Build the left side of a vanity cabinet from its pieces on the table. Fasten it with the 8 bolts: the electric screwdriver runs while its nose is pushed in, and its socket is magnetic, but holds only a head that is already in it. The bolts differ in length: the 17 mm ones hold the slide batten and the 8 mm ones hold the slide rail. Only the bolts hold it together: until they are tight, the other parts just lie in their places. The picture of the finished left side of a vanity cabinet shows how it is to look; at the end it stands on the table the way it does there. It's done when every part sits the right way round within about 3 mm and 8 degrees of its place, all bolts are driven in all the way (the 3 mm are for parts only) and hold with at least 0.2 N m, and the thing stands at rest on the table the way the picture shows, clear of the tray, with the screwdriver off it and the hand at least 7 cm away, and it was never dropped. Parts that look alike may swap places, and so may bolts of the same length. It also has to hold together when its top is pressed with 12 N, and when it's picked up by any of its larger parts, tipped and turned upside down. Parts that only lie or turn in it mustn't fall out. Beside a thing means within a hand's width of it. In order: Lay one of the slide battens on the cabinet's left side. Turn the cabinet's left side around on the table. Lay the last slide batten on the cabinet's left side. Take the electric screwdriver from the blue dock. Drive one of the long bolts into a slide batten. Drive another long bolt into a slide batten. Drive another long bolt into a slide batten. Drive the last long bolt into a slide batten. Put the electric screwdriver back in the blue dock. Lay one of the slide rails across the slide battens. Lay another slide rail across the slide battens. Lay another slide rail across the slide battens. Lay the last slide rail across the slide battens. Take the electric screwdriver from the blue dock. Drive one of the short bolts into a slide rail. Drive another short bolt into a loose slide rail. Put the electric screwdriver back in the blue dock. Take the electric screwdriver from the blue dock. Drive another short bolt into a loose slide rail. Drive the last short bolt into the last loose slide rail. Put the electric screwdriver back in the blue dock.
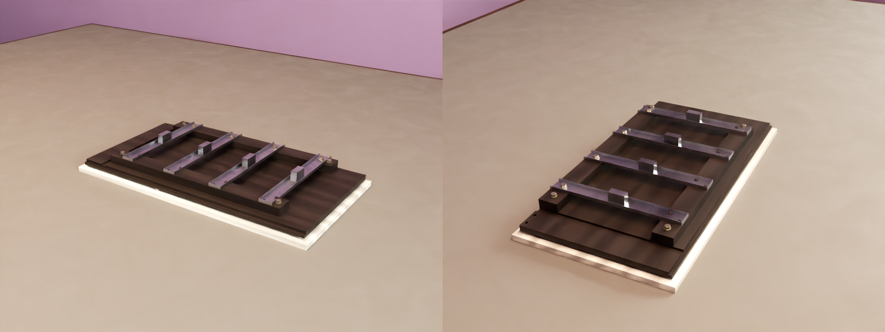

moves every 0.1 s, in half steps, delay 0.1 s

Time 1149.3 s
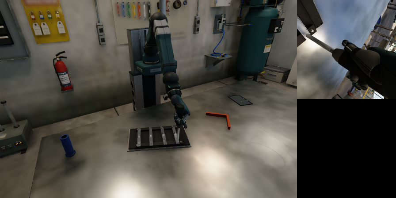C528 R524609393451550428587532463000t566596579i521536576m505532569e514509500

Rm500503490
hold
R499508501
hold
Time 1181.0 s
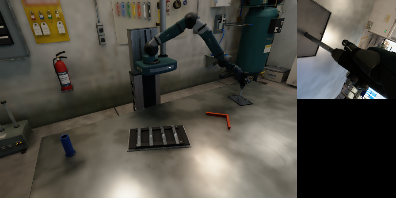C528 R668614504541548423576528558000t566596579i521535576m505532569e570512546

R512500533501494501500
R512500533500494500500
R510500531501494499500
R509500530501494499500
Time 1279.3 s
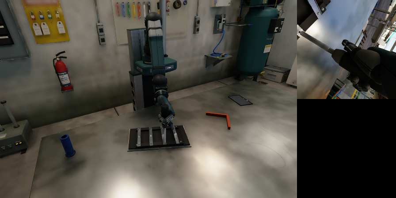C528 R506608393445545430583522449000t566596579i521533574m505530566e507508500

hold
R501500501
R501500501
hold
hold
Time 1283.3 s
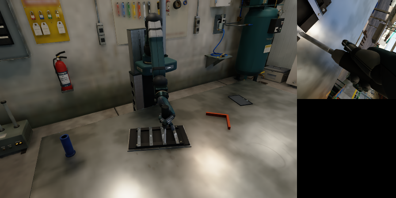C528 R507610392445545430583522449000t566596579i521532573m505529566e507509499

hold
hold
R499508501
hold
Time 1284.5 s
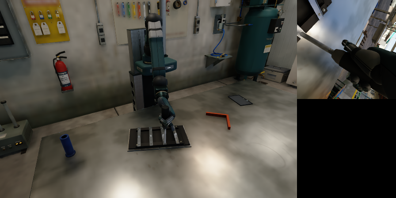C528 R507610392445546430583522449000t566596579i521532573m505529565e507510499

hold
hold
R497510500
hold
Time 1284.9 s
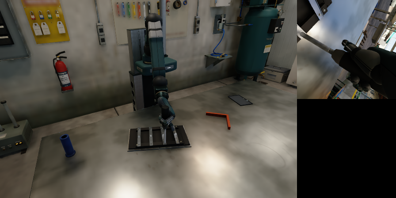C528 R507610392445546430583522449000t566596579i521532573m505529565e507510499

hold
R497508503
hold
hold
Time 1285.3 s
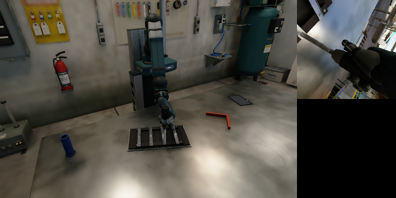C528 R507610393445546430583522449000t566596579i521532573m505529565e507510499

R499508501
hold
hold
R497508500
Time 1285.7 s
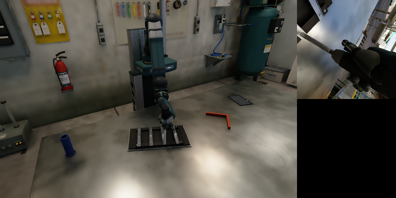C528 R507610393445545430583521449000t566596579i521532573m505529565e507510499

hold
hold
hold
hold
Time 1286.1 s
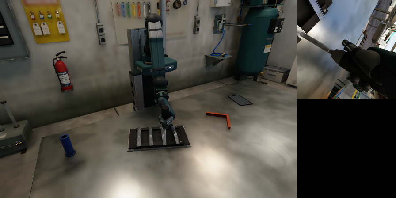C528 R507610392445545430583521449000t566595579i521533574m504530565e507510499

hold
hold
hold
R496508501
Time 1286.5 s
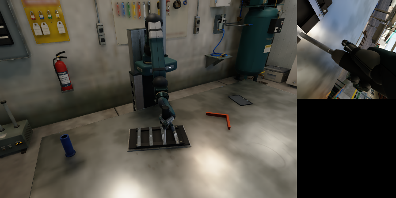C528 R507611392445545430583521449000t566596579i521532573m505529565e507510499

hold
R499506501
R500504500
R501502499
R503500500
R503500500
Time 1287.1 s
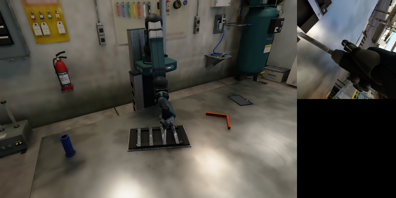C528 R507610392445545430583522449000t566595579i521532573m505529565e507510499

hold
hold
hold
hold
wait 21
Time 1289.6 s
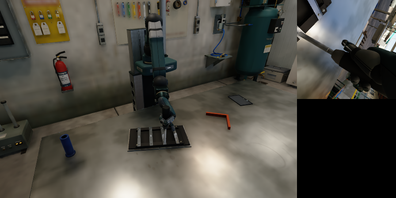C528 R507610392445545430583522449000t566595579i521532573m505529565e507510499

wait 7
R501502501i501501492
R503502500500500497500i501501493m501505492
R504500499500500500500
R507500499501496501500i501501494
R516498496503492509500m500504493
R524498494505488514500
R533500491506484519500
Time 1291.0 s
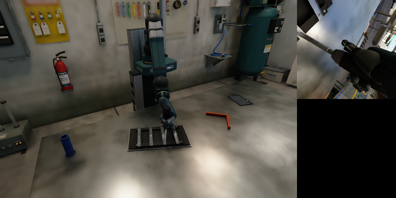C528 R510610391446543428584528454000t566595579i521533574m505529565e509510499

R540500493506480521500
R544502494506478524500i500500494
R544504494506476524500
R545506496506476524500
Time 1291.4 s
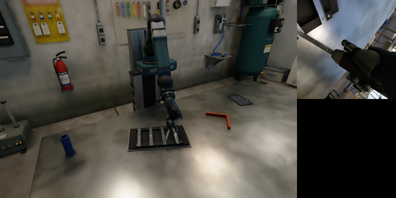C528 R517610389450538422584543467000t566595579i521532574m505529565e512511499

R544508497505476523500
R542508501506476521500
R541510506506476521500
R538510508506476521500
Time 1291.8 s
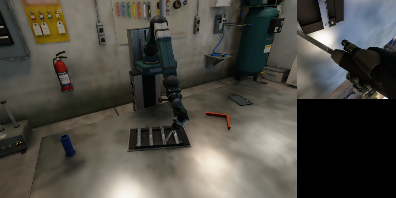C528 R526612389458534416579559484000t567595579i521532574m505529565e516513498

R534510510505478520500
R528506509504482516500
R521506508502486511500
R514502506
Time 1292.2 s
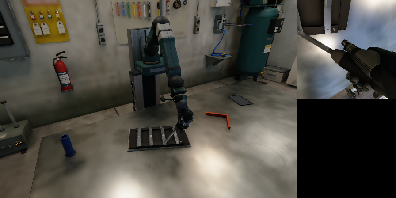C528 R532614390466531411571570497000t566595579i521533574m505529565e518513498

R510498505501496501500
R507492502
R507486502
R507480502
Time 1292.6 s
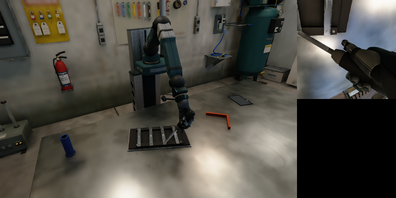C528 R534613391468530410570572499000t566595579i521533574m505529565e518513499

R507476502
R504480502
hold
R501496501
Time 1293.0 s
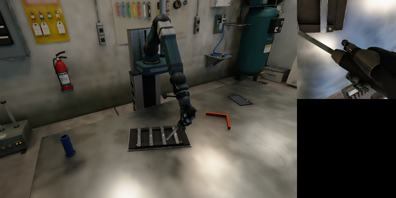C528 R535609391468530410570571499000t566595579i521533574m505529565e518511500

hold
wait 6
R500498500501498501500
hold
hold
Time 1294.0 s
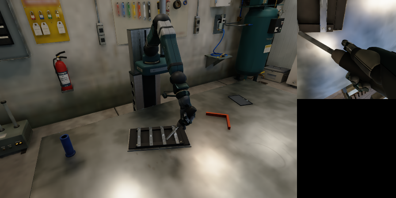C528 R535609391469530410570572500000t566595579i521533574m505529565e518511500

hold
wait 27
R501480501
R499454501
R499426499
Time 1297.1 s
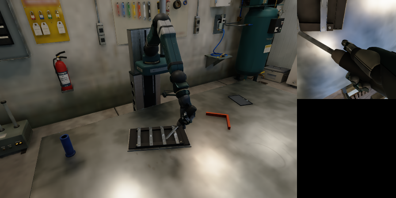C528 R535605391469530410570572500000t566595579i521533574m505529565e518508502

R497406494501502499500
R476412486500508497500
R444430478499516493500
R416456472498522489500
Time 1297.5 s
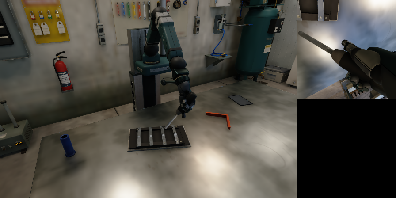C528 R527587388463531412572569494000t566595579i521533574m505529565e515501507

R399474468496526487500
R393490471496528487500
R391494473496528487500
R390496476496526487500
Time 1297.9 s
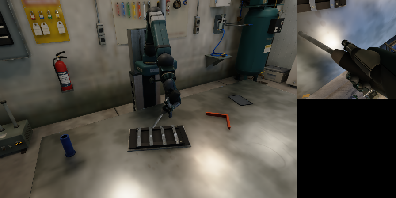C528 R507585383451532419575563479000t566595579i521533574m505529565e507502505

R389492478495526488500
R387492485495526488500
R387492490495528488500
R390492496493526487500
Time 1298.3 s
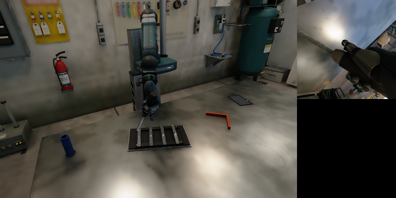C528 R481583380438534430574554460000t566595579i521533574m505529565e499504503

R392492499493526487500
R389494505495526488500
R386494510495526488500
R386492516492526488500
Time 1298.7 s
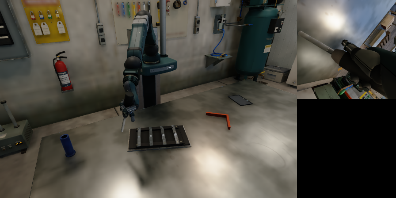C528 R460583381429536439570547446000t566595579i521533574m505529564e491506503

R390492520492526488500
R393494523492526488500
R393494523492524488500
R391496527490524490500
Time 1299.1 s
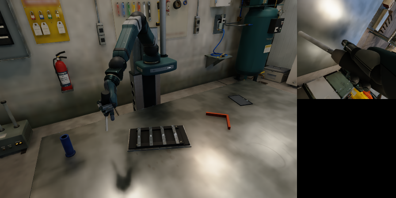C528 R437582385422539450562537431000t566595579i521533574m505529564e482506504

R390498531490524490500
R390500537490526490500
R391498536490524490500
R395498537490524490500
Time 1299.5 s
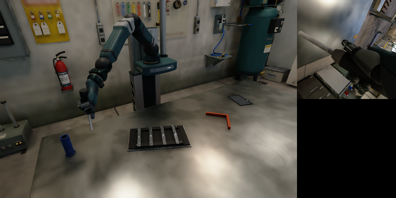C528 R412582394417542463550527417000t566595579i521533574m505529564e474508506

R401498538492522491500
R417498534492518494500
R438500528493514496500
R464500517496508496500
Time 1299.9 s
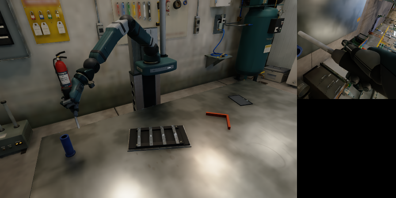C528 R397582400415543471541520411000t566595579i521533574m505529564e467510508

R486498508499504499500
hold
hold
hold
hold
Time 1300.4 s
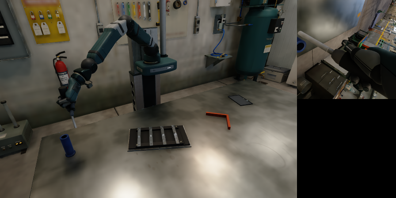C528 R395582401414543472539519410000t566595579i521533574m505529564e467510508

hold
hold
hold
hold
hold
R503498500500500497500
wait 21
R489498491500500500500
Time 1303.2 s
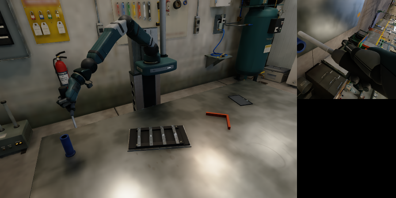C528 R395582401415544472539519410000t566595579i521533574m505529564e467510508

R468498478500502500500
R450500467499504499500
R440504463500506497500
R453514470
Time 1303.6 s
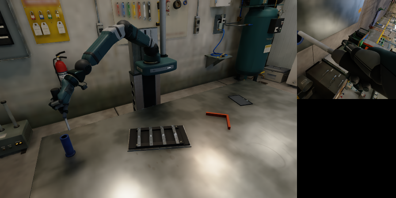C528 R385582395414544474537519409000t566595579i521533574m505529564e462520504

R478526485
R497524497
hold
R503502500
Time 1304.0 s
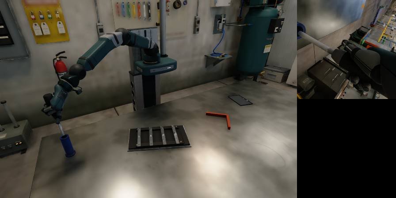C528 R382587393414544475536519409000t566595579i521533574m505529564e460526502

hold
hold
hold
R503500500
R503504500
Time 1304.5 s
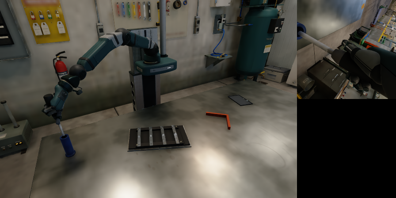C528 R382587393414544475536519409000t566595579i521533574m505529564e460526502

R504508502
R504510502
R504510502
R504512499
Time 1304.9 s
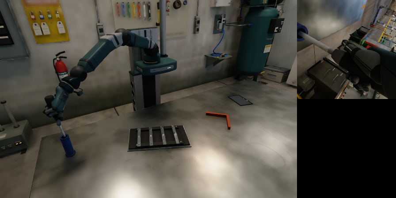C528 R383589393414544475536519409000t566595579i521533574m505529564e460527502

R504510499
hold
hold
hold
hold
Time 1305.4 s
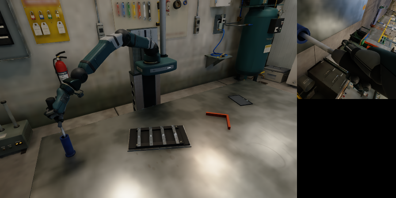C528 R383591393414544475536519409000t566595579i521533574m505529564e460527502

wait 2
R501504501
R499520501
R499538501
R499546501
R501548501
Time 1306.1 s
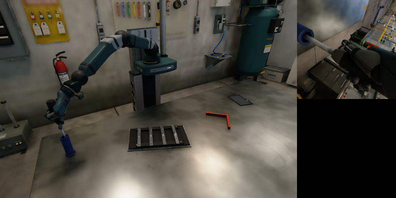C528 R383596394414544475536519409000t566595579i521533574m505529564e459531501

R501548501
R503548503
R503540503499500499500
R503530500
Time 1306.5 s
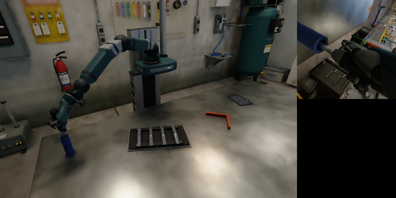C528 R382607394414544475536519409000t566595579i521533574m505529564e458537500

R504522499
R504518499
R503514497
R501512499
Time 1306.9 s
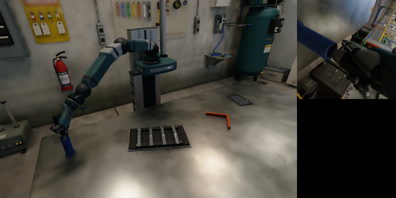C528 R383611394414544475536518409000t566595579i521533574m505529564e458540499

R501506499
hold
hold
hold
hold
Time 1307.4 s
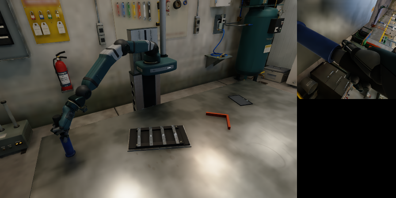C528 R382613394414544475536518409000t566595579i521533574m505529564e458541499

R501500501500500500500t500499501i500502498m500504498
Ri500513515m500512520
Ri501534525m500534540
R503498500500500500500t498500501i502541526m500551541
Rt497501500i502536516m500541525
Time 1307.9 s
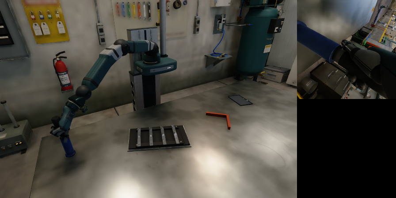C528 R383613394414544475536518409000t567595580i522560598m505557602e458541499

Rt497501500i501518507m500523510
Rt499501500i501509502m500511502
Ri500503500
Rm500504500
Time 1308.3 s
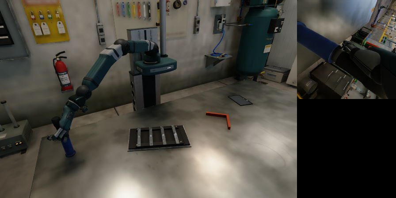C528 R383613394414544475536518409000t564596580i523580605m505583611e458540499

Rm500501500
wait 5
R501498504506498503500
R501498510511496503500
R502496514517494503500
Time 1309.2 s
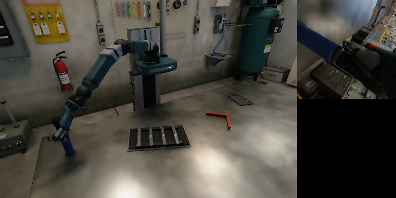C528 R383613394414544475537521410000t564596580i523581605m505584611e458539499

R502496517520492504500t501499500
R502498517521492505500
R499498517521492505500t501499500
R499498517518492505500t503497501
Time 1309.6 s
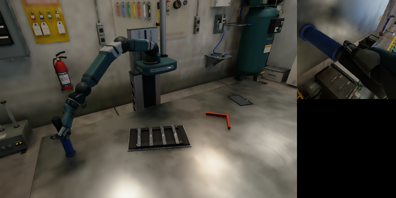C528 R384612397414545476541534415000t562598578i523581605m505584611e458536500

R498500515515492505500
R498502510510496502500t506495503
R500502506506498500500i501498500
hold
